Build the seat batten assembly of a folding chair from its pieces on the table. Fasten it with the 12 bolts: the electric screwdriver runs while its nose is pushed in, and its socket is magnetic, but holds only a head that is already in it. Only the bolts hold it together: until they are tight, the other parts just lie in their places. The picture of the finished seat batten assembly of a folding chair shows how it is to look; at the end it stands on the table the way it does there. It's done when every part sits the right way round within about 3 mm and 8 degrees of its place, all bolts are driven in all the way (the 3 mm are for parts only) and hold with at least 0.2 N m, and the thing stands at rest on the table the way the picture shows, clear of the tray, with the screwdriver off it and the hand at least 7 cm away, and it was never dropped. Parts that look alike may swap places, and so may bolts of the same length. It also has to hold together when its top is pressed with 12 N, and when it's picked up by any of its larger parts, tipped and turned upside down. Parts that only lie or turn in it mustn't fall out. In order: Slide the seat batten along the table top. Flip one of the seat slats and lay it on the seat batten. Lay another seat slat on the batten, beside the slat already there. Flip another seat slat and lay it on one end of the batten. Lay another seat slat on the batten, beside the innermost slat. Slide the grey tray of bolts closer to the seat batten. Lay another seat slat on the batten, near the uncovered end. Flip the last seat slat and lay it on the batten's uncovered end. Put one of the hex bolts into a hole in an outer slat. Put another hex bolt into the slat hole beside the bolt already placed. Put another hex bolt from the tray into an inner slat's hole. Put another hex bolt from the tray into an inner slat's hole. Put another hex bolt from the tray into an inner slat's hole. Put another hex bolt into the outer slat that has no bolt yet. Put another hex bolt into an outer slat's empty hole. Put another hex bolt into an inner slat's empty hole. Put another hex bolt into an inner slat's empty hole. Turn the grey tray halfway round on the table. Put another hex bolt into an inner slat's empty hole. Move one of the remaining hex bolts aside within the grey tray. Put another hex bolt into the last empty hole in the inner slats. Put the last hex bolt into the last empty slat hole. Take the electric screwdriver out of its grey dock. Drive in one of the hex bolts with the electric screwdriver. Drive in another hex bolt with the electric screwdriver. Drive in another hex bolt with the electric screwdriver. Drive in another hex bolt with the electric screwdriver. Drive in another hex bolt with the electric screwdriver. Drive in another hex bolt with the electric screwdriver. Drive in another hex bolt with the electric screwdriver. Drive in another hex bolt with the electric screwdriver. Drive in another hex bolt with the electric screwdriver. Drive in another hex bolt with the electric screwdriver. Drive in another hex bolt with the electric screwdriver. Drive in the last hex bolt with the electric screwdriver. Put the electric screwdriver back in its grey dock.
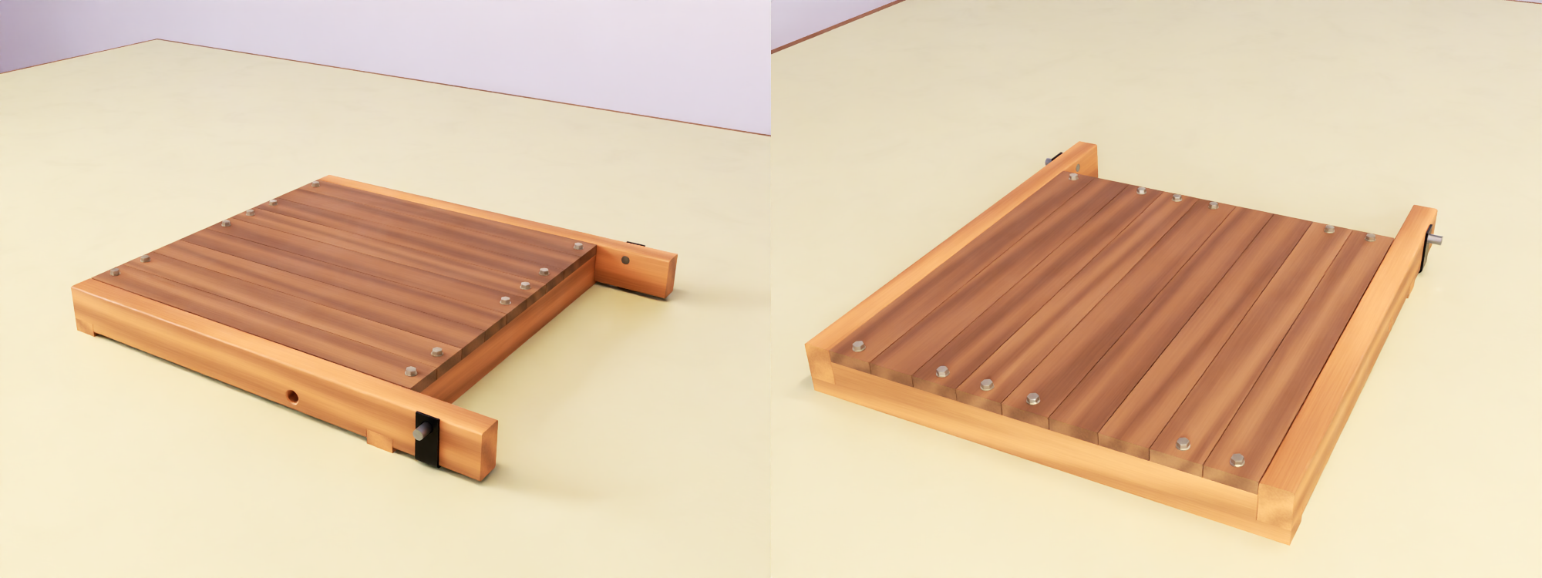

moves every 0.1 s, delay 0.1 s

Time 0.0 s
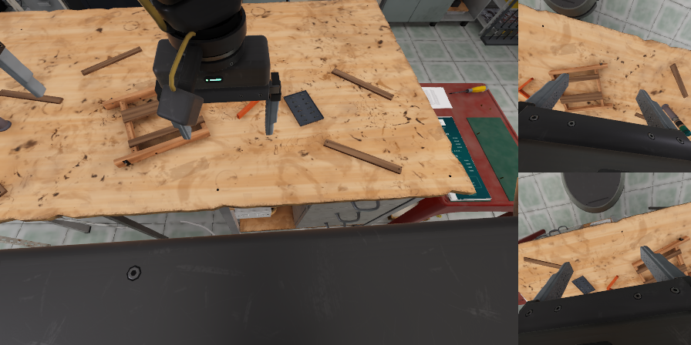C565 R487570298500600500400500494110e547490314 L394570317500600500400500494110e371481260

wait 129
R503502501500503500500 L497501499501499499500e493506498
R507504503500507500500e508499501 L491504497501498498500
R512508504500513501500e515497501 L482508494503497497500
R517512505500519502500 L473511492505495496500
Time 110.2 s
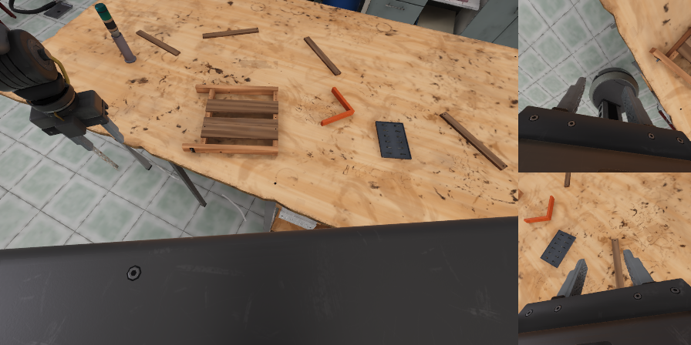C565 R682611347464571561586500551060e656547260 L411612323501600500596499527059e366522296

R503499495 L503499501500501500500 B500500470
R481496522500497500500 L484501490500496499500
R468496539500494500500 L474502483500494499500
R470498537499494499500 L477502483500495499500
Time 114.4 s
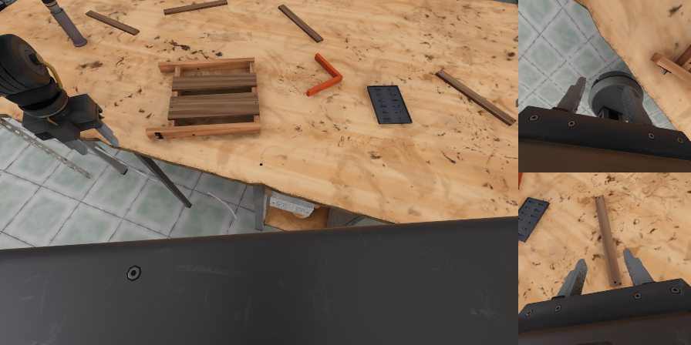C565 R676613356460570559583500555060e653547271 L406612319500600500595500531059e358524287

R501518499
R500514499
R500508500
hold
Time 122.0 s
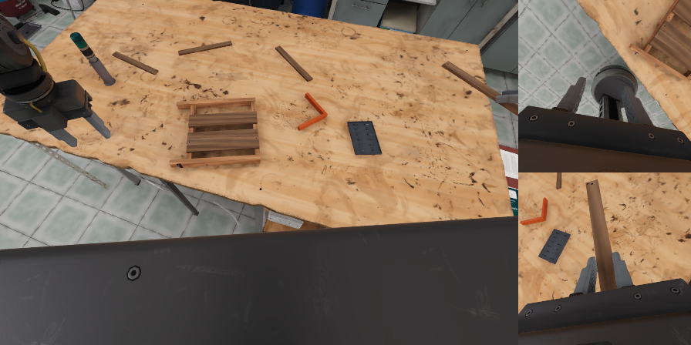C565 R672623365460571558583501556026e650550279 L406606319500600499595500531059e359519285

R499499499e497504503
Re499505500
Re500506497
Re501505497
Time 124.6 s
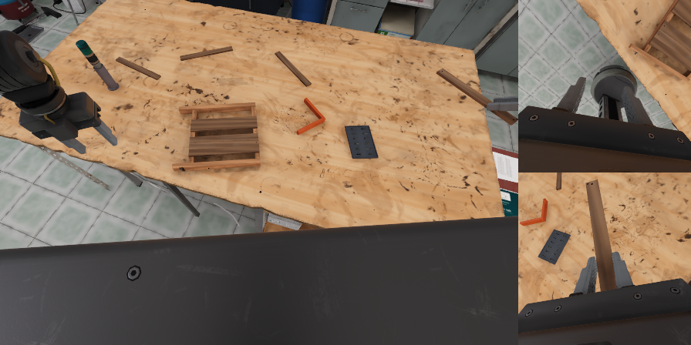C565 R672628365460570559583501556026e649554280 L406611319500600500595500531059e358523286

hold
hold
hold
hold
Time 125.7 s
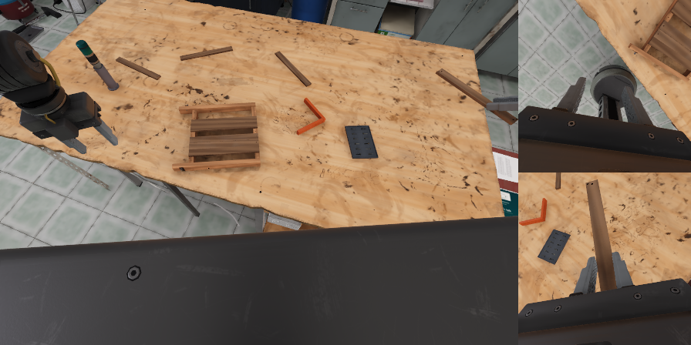C565 R670628365460571559583501555026e649552280 L407611320502600501595497531059e358524286

R473500508495500506500 L521507516506498487500
R461500511494500509500e498496504 L529510522509497482500
R452502513493500511500 L537513528511496477500e487528490
R446503513492500512500e495505509 L542515533513496473500
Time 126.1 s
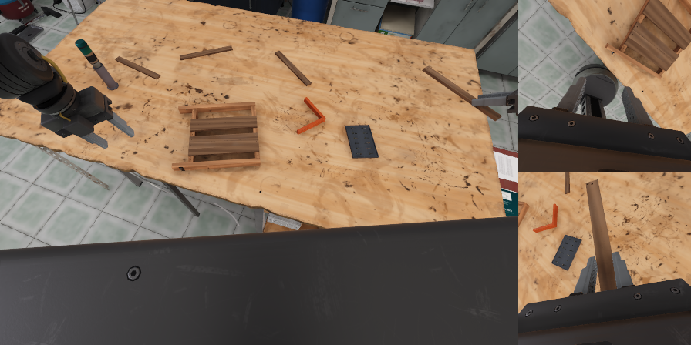C565 R656627369452570553582515554026e648549282 L419614328526596512590472533059e354531284

R445502511492500512500 L544514536514496472500e490534493
R445503507491500512500e496509507 L544516536514496472500
R445498507492500513500 L543511537515496472500
R443501503491499513500 L542512536515495472500
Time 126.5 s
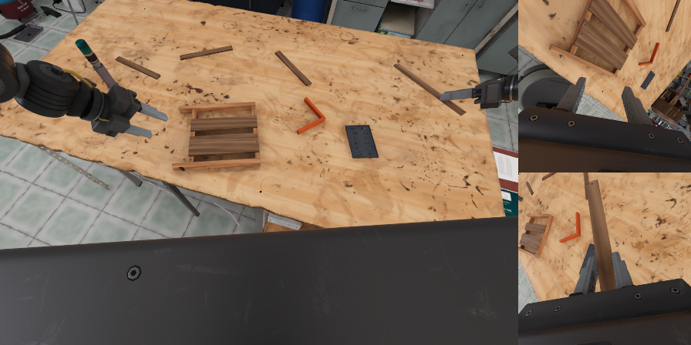C565 R636629373442567546579533552026e647552285 L435621341555579528573438530059e352543283

R442500504492499513500 L542511535514495471500
R443499503492500513500 L541510535514495471500
R444500501492500513500 L541512534515496471500
R445500500492500513500 L542511532515496472500
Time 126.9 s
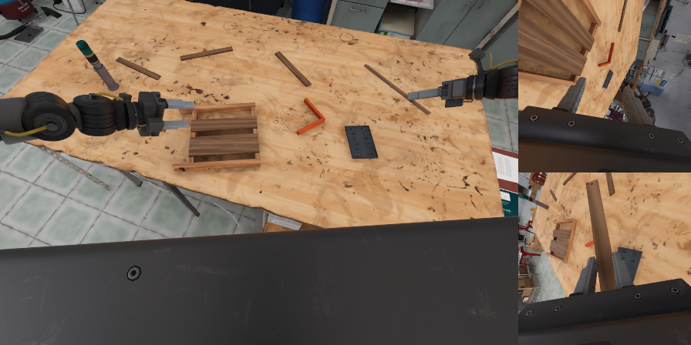C565 R612630375430560538571553547026e645556288 L453626356578545545541411519059e356562286

R446501500492500512500 L540510530513495475500
R446502500492500512500 L536508527511495478500
R444501498492500513500 L533507524509497483500
R442500496492500513500 L528504521507498488500
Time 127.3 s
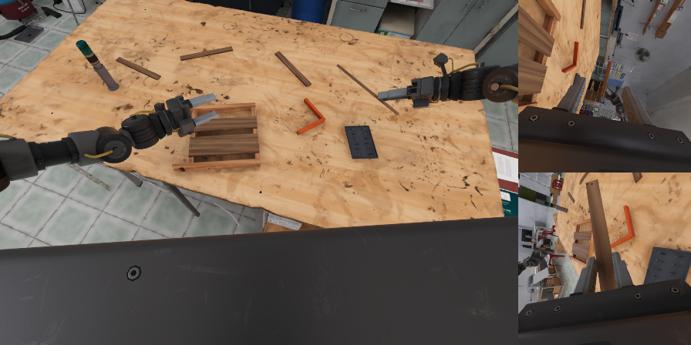C565 R586630375419550530558572538026e641562293 L470630369584507553506400503059e373591293

R442499495492500512500e490513510 L524502517
R443499494492500512500 L519502512501499498500
R442499492492500512500 L513500509e514503510
R444500490492500512500 L508501505
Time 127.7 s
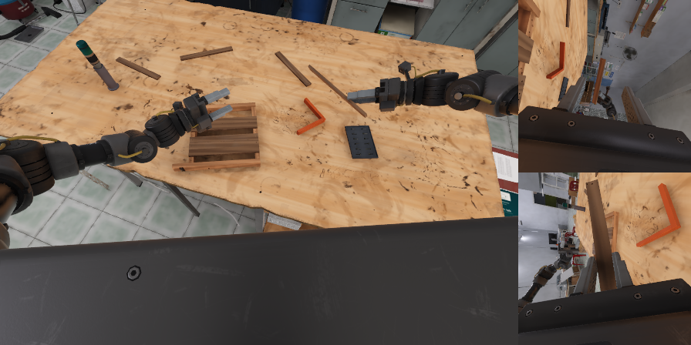C565 R562630372411538525545585529026e636569297 L478631375584500555500400500059e382597298

R444500490493500512500 L504500502
R446499491493500512500
R445499489493501512500
R446499487492501511500
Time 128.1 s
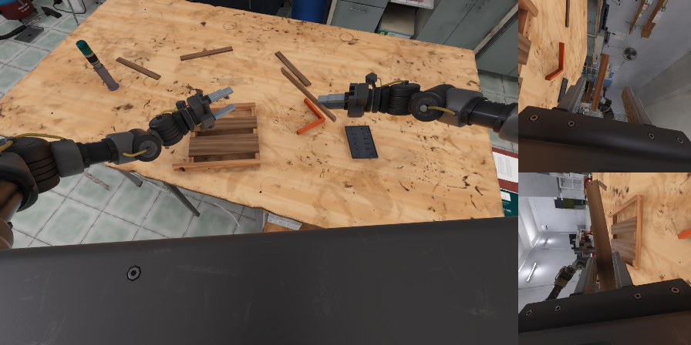C565 R542630369406527522531593520026e632576300 L479631375584500555500400500059e383597298

R446499485492500511500
R447499486493500511500e478524509
R447502484493500511500
R448503483493500511500
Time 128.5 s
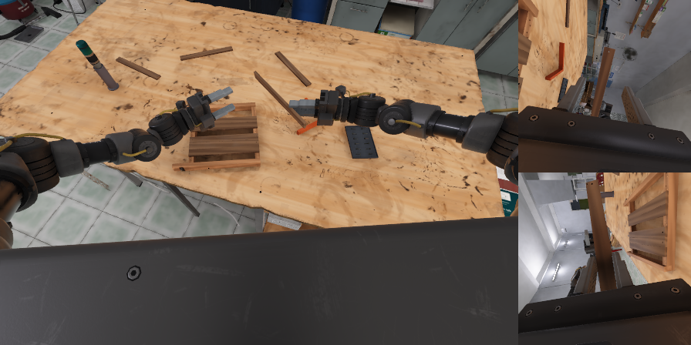C565 R516630363403512520514599508026e621589304 L479631375584501555501400500059e383596298

R454501485494500510500
R462499487495501508500
R473498491496501506500
R483499494498500504500
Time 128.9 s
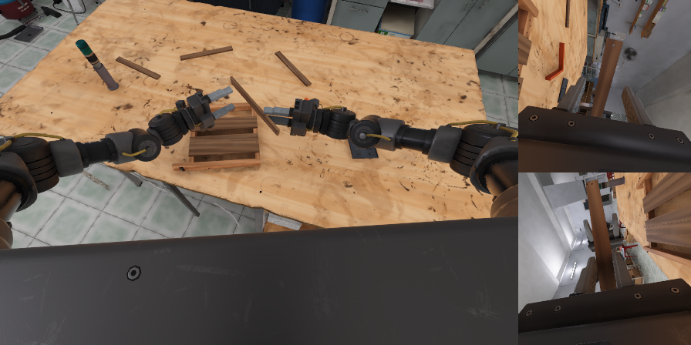C565 R501630358402503520503600501026e614597305 L479631375584500555500400500059e383596298

R493500498
hold
hold
hold
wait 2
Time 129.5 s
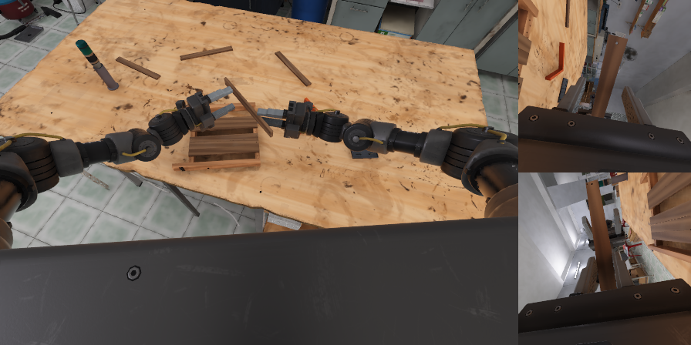C565 R498630357402501520501600500026e611600305 L479631375584500555500400500059e383596298

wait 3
L501499501500500500490
L503499502
L506498503500500499481
L508498505
L508498505
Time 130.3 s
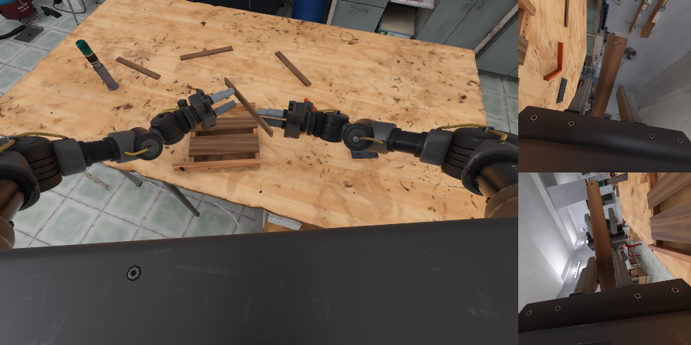C565 R498630357402501520501600500026e611599305 L481630377584500555500400500040e385597299

L506499504501499500500
L504500503
hold
hold
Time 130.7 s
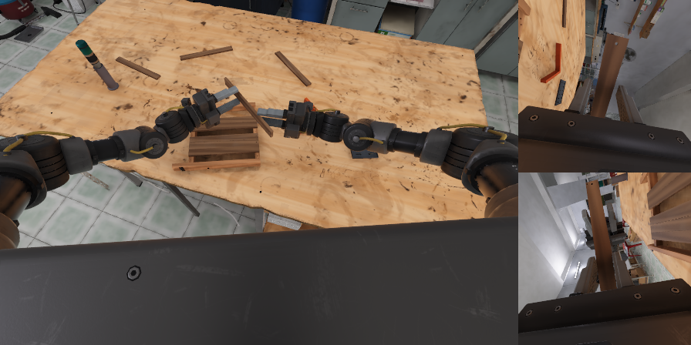C565 R498630357402501520501600500026e611599305 L483630378583499555500400499040e387598300

hold
hold
hold
L500500499500500500475
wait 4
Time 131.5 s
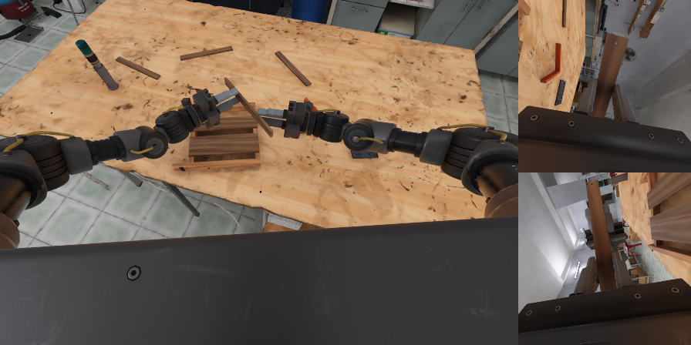C565 R498630357402501520501600500026e611600305 L483630378583499555499400499026e387598300

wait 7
R500499500500500500522
hold
hold
L500500500
hold
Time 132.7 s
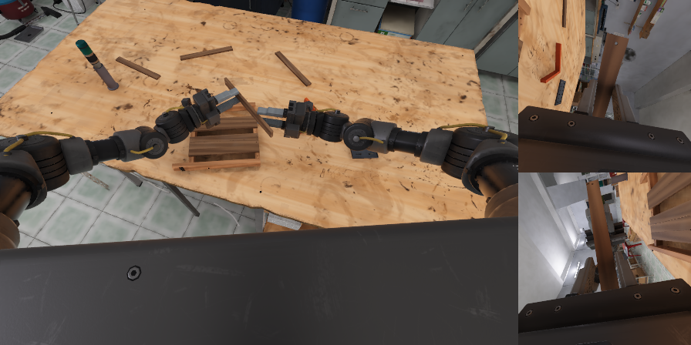C565 R498630357402501520501600500047e611599305 L483630378583499555500400499026e387598300

hold
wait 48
R501500500500500500505
R505500500
R511500501500500500507
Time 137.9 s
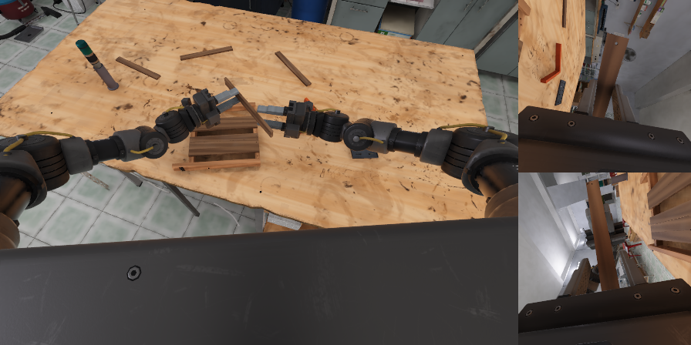C565 R498630357402501520501600500048e611599305 L483630378583499555500400499026e387598300

R519499502500500499500 L500499499500501501500
R527500502499500497511 L501499498501502502500
R535501499498500493500e525477495 L502500496502505505500
R541503494497500487512 L503501492504509509500
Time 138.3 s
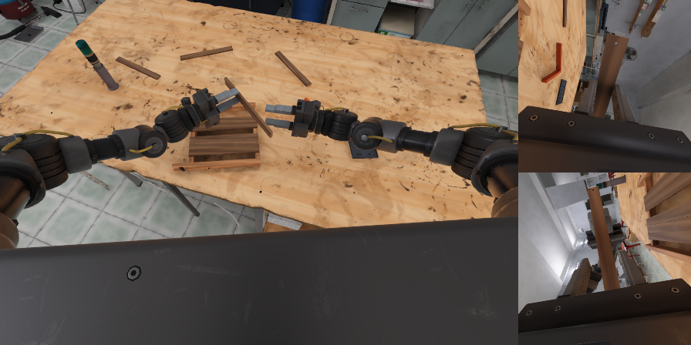C565 R507630358402504520504600499053e619594302 L483630377584501554502400498026e386596301

R545505488496500479500 L504502489507514514500
R547507483495500473500 L505503487509517518500
R546507480494499470500 L504504486510519520500
R547508478493499468500 L503506485510521522500
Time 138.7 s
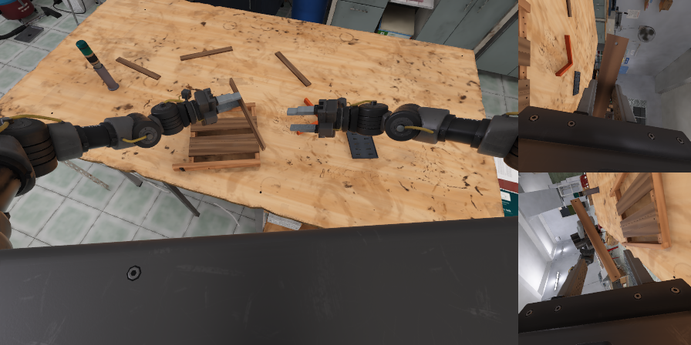C565 R526633352408535519534594493060e633576299 L485632373592514537521403485026e385585307

R549508477493499466500 L502507484510522523500
R550508477493499466500 L502508484510522523500e514455523
R552508478493499466500 L502510484510522522500
R553508478493500466500 L501512485511521522500
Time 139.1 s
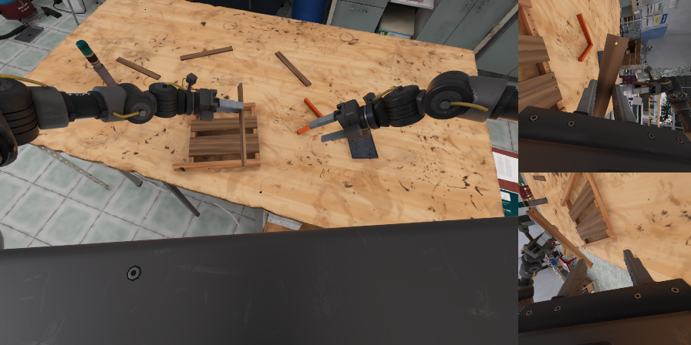C565 R544636344430570514569571485060e638564297 L486634367592537515540415465026e388572314

R555507478493500465500 L501514485511521523500
R554504479493499466500e488473518 L501514486511521523500e529469517
R548502481493499469500 L499517487510521523500e529478514
R541501485494500473500e483483520 L498519486510521523500e531484512
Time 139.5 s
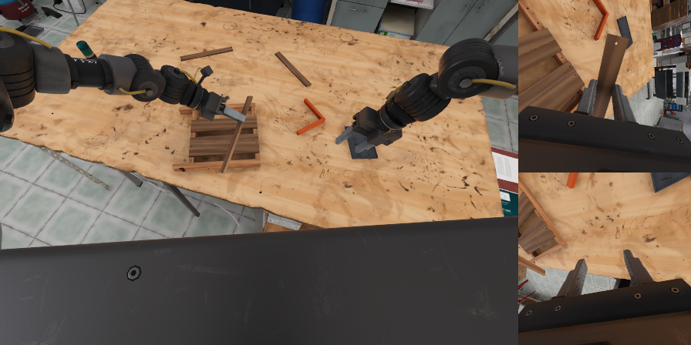C565 R568639333475597505595526480060e635551302 L486641360575566495549441436026e401555323

R531500490496500480500 L498520486510521523500e534486511
R520498494498499487500e488487512 L500519487511521522500e539486511
R510501495498499493500 L500524486511521523500e541495509
L500520489511521523500e543497508
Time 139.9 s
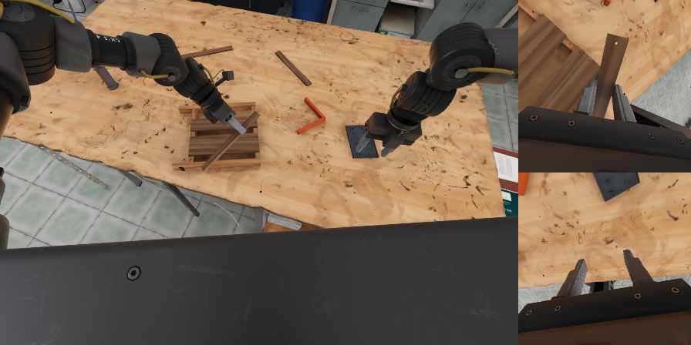C565 R580638329499600500598501480060e631546307 L485649355547588488540467415026e416550327

R500502499e498500502 L498524489510521522500e543505505
L498523490510521521500
L499524491509517519500e542509501
L500526492508514516500e534519499
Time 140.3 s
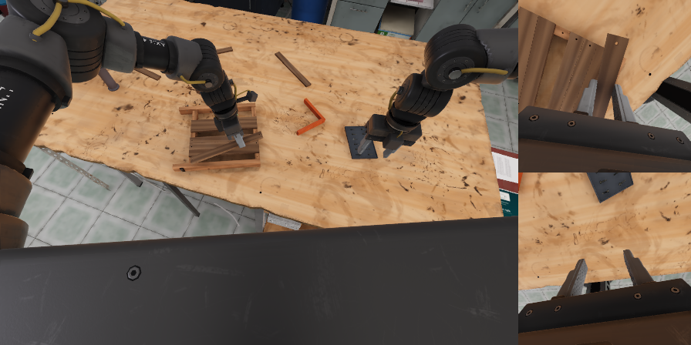C565 R580640329500600499598500480060e631548307 L484660350515599493519490402026e434553328

L500523495506510511500
L500519498504506506500e516517497
L500515499502503503500
L500510499e501513499
